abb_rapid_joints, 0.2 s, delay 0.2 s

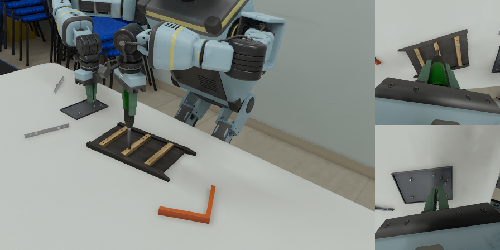R joints 127 54 -110 130 -98 76 -20, 391 -224 794, 0 0 -100, -99 -11 0, 6. L joints 132 28 -93 98 99 -90 50, 512 102 922, 0 0 -100, -34 -94 0, 31. Torso joints 338. Base. Camera 1222 830 1461, -70 -51 -50, -62 78 8
T_ROB_R: MoveAbsJ [127.4,54.0,-110.4,130.5,-98.0,75.7,-19.5], vmax, fine, tool0;
T_ROB_R: g_MoveTo 6.1;
T_ROB_L: MoveAbsJ [131.9,27.8,-92.8,98.0,99.0,-90.4,50.1], vmax, fine, tool0;
T_ROB_L: g_MoveTo 30.8;
Set_torso [338.0];
Set_base [0.0,0.0,0.0];

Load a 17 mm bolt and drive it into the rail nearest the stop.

T_ROB_R: MoveAbsJ [127.4,54.0,-110.4,130.4,-98.0,75.7,-19.6], vmax, fine, tool0;
T_ROB_R: g_MoveTo 0.5;
T_ROB_L: MoveAbsJ [131.5,28.0,-93.1,98.4,98.7,-90.1,50.3], vmax, fine, tool0;
T_ROB_L: g_MoveTo 0.0;
